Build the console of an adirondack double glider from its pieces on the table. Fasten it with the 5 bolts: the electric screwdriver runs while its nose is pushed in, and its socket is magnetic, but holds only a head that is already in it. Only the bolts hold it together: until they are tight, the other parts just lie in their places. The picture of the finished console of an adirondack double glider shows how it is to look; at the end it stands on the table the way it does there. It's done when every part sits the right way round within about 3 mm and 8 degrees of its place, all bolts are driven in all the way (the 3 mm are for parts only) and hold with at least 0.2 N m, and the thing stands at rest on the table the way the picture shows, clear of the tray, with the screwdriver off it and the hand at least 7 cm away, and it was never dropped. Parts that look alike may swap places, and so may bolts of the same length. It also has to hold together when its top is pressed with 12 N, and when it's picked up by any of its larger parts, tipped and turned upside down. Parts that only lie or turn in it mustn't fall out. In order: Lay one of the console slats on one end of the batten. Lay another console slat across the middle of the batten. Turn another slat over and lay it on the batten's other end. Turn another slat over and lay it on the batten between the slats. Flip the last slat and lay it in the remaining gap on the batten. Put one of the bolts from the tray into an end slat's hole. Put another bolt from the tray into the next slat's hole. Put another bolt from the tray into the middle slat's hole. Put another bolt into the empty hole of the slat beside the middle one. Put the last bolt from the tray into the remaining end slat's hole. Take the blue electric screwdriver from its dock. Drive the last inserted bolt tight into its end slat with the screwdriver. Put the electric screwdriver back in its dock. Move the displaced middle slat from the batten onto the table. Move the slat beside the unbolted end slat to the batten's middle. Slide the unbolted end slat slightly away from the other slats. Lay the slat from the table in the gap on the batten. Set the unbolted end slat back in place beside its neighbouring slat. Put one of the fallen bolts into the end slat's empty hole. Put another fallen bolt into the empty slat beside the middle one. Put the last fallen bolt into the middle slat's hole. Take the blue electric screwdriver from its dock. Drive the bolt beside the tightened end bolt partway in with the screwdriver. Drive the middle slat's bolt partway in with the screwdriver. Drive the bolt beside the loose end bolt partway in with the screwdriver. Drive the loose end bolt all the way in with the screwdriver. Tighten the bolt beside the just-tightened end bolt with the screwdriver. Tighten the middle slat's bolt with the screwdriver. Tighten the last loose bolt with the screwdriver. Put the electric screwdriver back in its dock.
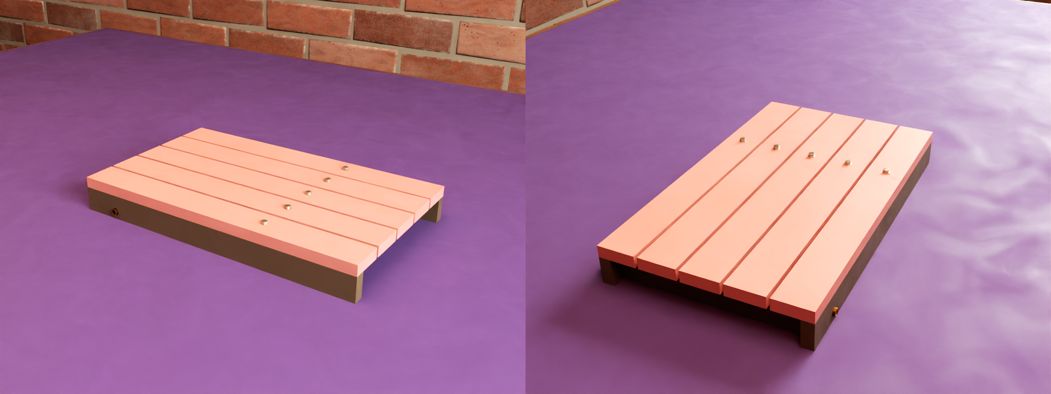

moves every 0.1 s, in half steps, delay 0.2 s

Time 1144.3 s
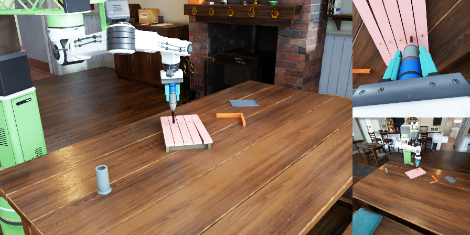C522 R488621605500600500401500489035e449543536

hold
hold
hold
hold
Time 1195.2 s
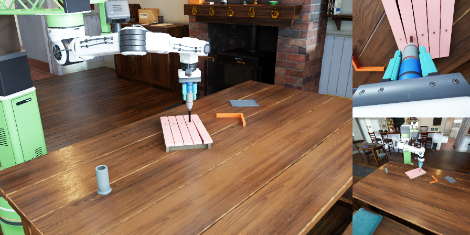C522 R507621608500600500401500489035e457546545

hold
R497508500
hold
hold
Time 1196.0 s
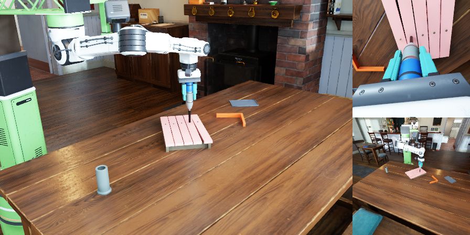C522 R507622608500600500401500489035e457546545

hold
hold
hold
R500508500
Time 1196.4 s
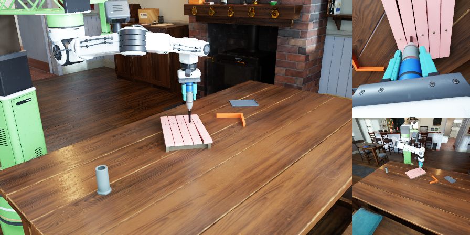C522 R507622608500600500401500489035e457546545

hold
R499508499
hold
hold
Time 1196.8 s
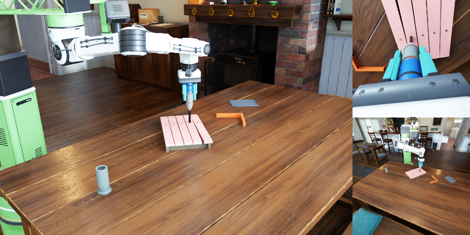C522 R507622608500600500401500489035e457547545

hold
R500508500
hold
hold
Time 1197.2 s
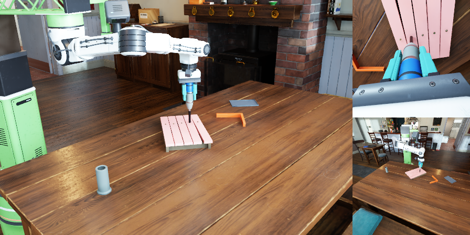C522 R507622608500600500401500489035e457547545

R499508499
hold
hold
hold
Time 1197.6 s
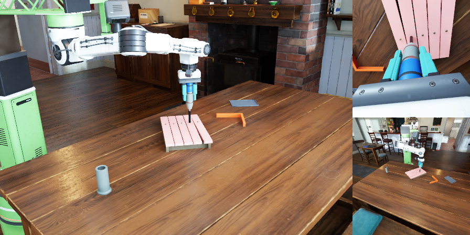C522 R507622608500600500401500488035e457547545

hold
R499508499
hold
hold
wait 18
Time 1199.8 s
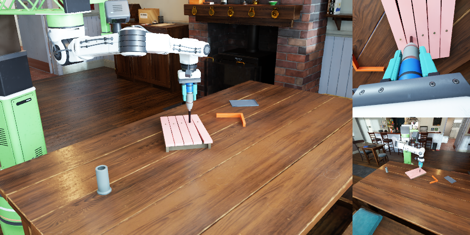C522 R507622608500600500401500489035e457547545

hold
hold
hold
hold
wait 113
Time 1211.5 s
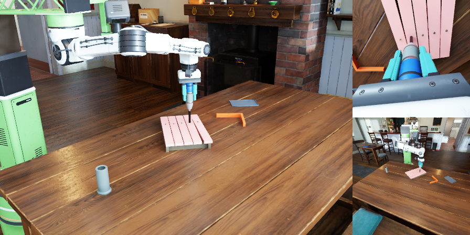C522 R507622608500600500401500489035e457547545

hold
hold
hold
hold
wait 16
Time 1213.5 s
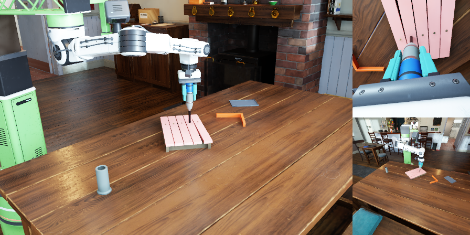C522 R507622608500600500401500489035e457547545

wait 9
R500504500
R500498500
R503490500
R506484500
R515486502
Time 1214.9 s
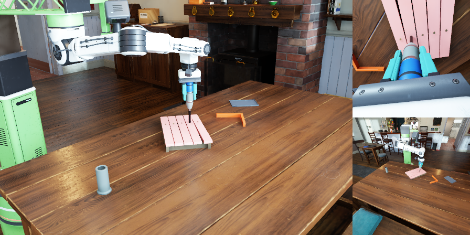C522 R507621608500600500401500489035e457546545

R527488503
R531496502
R532496503
R527498503
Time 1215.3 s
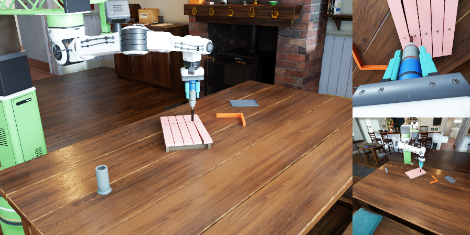C522 R511619608500600500401500489035e458546547

R518500502
R510500502
R504500502
hold
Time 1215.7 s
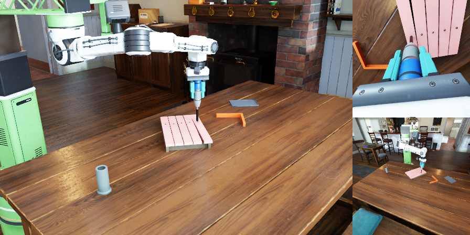C522 R517620609500600500401500489035e461547550

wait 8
R499498499
hold
R499500499
R499502501
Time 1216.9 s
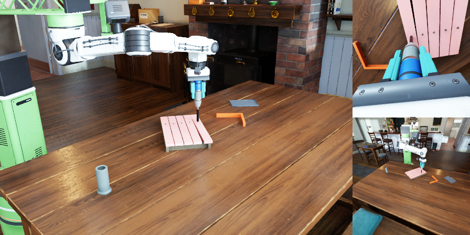C522 R517620609500600500401500489035e461548550

R499502501
hold
R499502499
R499504499
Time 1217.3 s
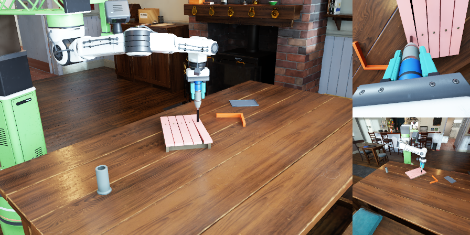C522 R517621609500600500401500489035e461548550

hold
hold
R500502500
hold
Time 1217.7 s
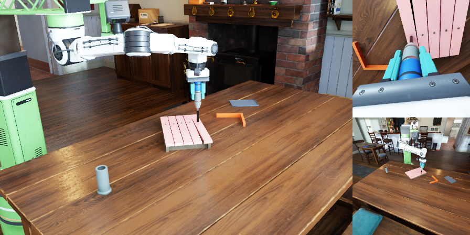C522 R517621609500600500401500488035e461548550

hold
hold
hold
hold
hold
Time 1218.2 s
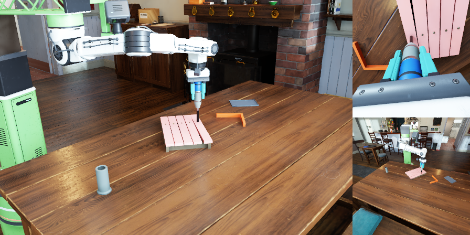C522 R517621609500600500401500489035e461548550

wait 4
R499504499
R499506499
R499508499
R499508499
R499510499
hold
hold
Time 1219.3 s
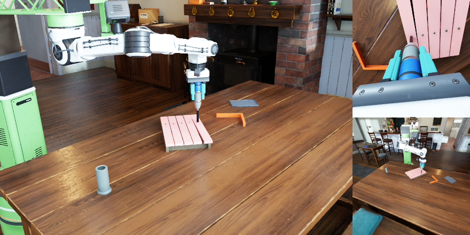C522 R517622609500600500401500488035e461548550

hold
R499508499
hold
hold
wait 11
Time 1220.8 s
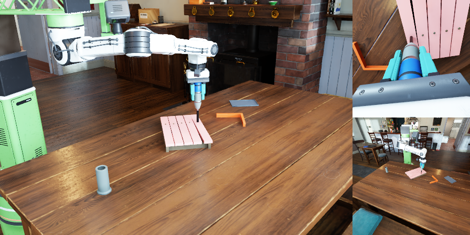C522 R517622609500600500401500488035e461549550

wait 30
R499506499
R499498499
R497488500
R497470500
R497450497
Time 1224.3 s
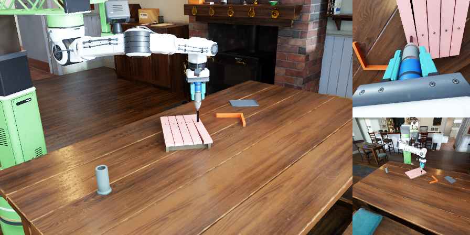C522 R517621609500600500401500488035e461548550

R491436487
R482442474
R470452455
R458464438
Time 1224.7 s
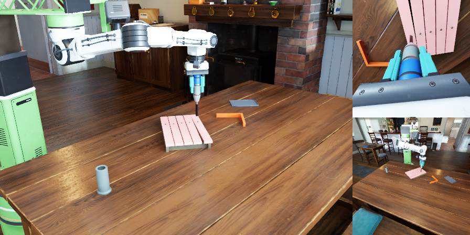C522 R515611607500600500401500489035e459543549

R446474425
R438480416
R435482413
R434482412e415494436
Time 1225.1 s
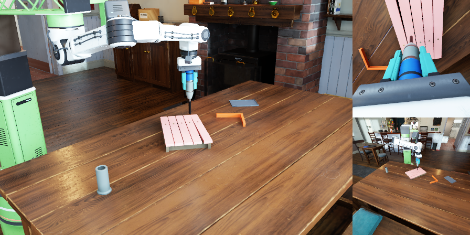C522 R506605593500600500401500489035e449538538

R435482410
R437482409
R437484412
R436486415
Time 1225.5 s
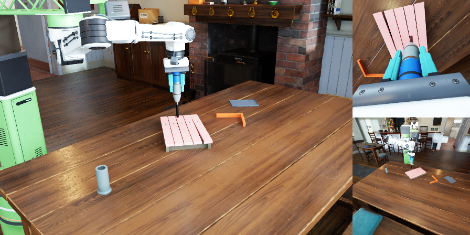C522 R492601574500600500401500489035e430535523

R438488416
R438490413
R438494413
R438496413
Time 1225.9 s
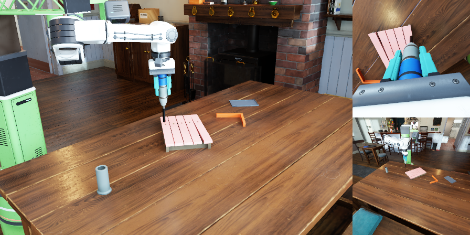C522 R479599555500600500401500488035e410534515

R439496412
R439494412
R439496415
R438500416
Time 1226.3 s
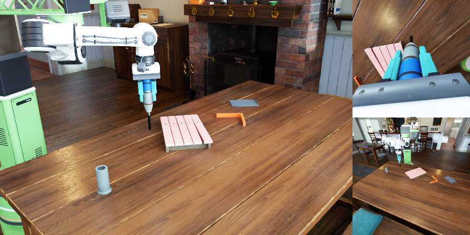C522 R466598536500600500401500488035e390535510

R441502413
R441502411
R439502412
R435504413
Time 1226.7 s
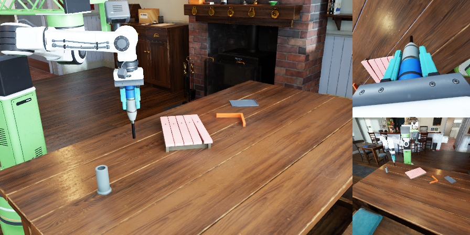C522 R453599517500600501401500488035e373537510

R435506413
R438508413e454522506
R447508424
R459506437
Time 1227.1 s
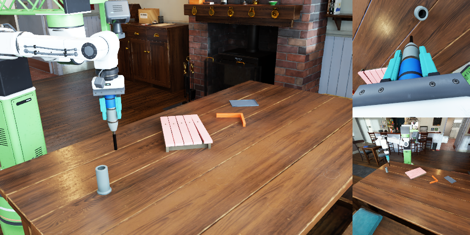C522 R440600498500600501401500488035e360540512

R471504456
R480502472
hold
hold
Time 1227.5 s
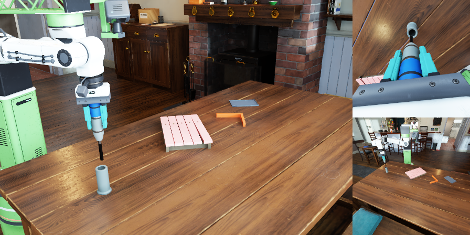C522 R432602486500600501401500488035e354543513

R501496501
hold
hold
hold
R500498500
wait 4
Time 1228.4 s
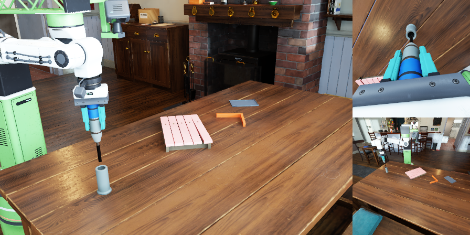C522 R431602485500600500401500489035e353543513

hold
R500500500
R499504501
R499514501
R499524501
R500536500
R499544499
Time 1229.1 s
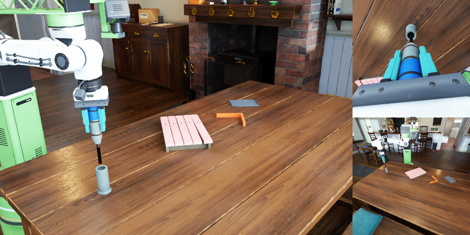C522 R431605485500600500401500489035e353544513

R499550499
R497552500
R500548500
R501544501
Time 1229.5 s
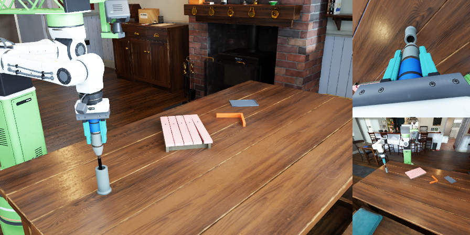C522 R431615485500600500401500489035e353549512

R501538501
R501530501
R500520500
R500514500
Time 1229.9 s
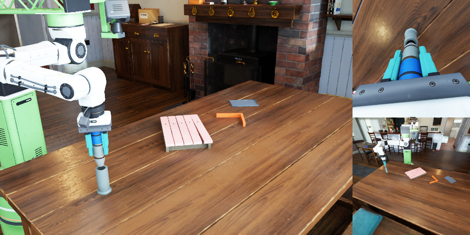C522 R431625485500600500401500489035e353555511

R500510500
R500506500
hold
R499500499
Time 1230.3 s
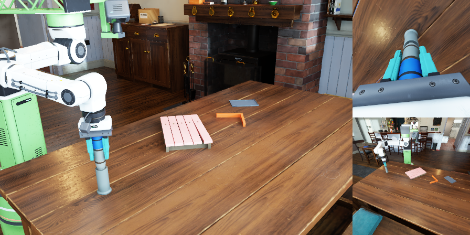C522 R431628485500600501401500489035e354557511

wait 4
R499500499499500501519
hold
R499500499
hold
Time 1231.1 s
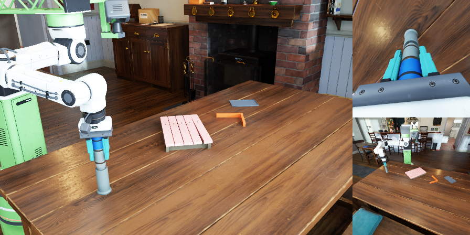C522 R431628485500600501401500488035e354557511

R499500501500500500500
hold
R500498500
R501488499
R501474499
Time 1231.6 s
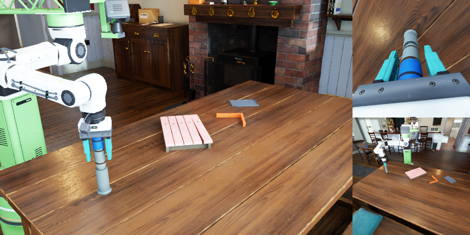C522 R431629485500600501401500489054e354557511

R501456499
R503440500
R501430501
R501428501
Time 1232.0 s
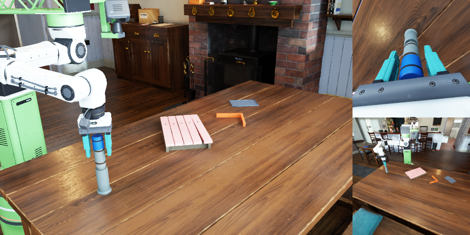C522 R431623485500600501401500489054e354554511

R499428501
R497434500
R497452500
R500470500
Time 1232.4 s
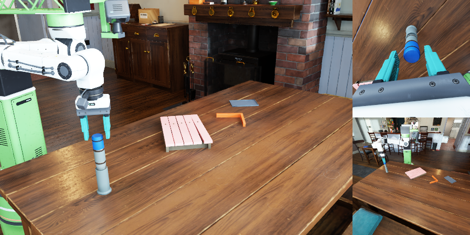C522 R431608485500600500401500488054e354546512

hold
R500496500
hold
hold
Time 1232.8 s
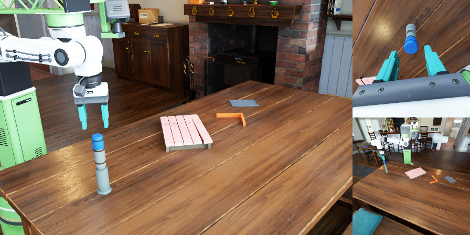C522 R431601485500600501401500489054e354542513

hold
hold
hold
hold
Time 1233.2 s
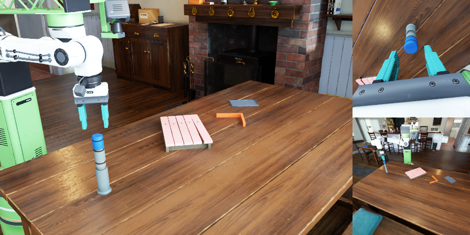C522 R431601485500600501401500489054e354542513

hold
hold
hold
hold
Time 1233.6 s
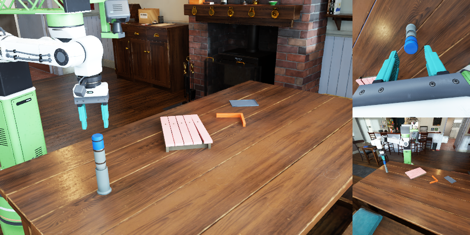C522 R431601485500600501401500489054e354542513

done
